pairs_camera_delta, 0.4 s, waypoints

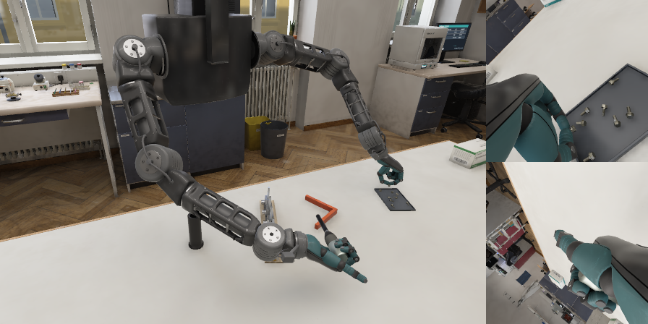R 283 191 730, 87 -46 -16, 49 82 30, 0, tips 66 95 80, 21 35 70, 5 31 63, -11 34 68. L 586 94 1256, -1 88 47, -100 -5 7, 0, tips 18 -40 106, 19 -54 108, 6 -44 68, -10 -41 60. Base. Camera 685, 1 -89 -46

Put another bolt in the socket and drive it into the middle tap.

R: position x=+0 y=+0 z=+0 rotation rx=+0.2 ry=-0.1 rz=+0.2 thumb thumb_x=-3 thumb_y=+1 thumb_z=+0 index index_x=+0 index_y=+2 index_z=-7 middle middle_x=+0 middle_y=+4 middle_z=-6 ring ring_x=+0 ring_y=+2 ring_z=-6 | L: position x=-5 y=+1 z=-4 rotation rx=-0.7 ry=+0.1 rz=-0.2 thumb thumb_x=+0 thumb_y=-1 thumb_z=-1 index index_x=+0 index_y=+2 index_z=-1 middle middle_x=+0 middle_y=+0 middle_z=+0 ring ring_x=+0 ring_y=+0 ring_z=+1
